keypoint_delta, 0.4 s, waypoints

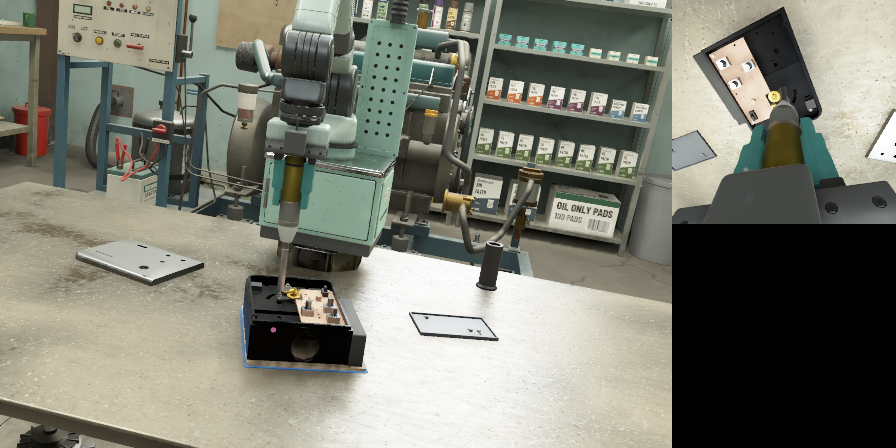R -36 265 1114, 1 100 0, -100 1 8, 34. Camera 501, 4 26 97, 99 -14 0

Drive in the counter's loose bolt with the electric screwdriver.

R499506505468500503533499498
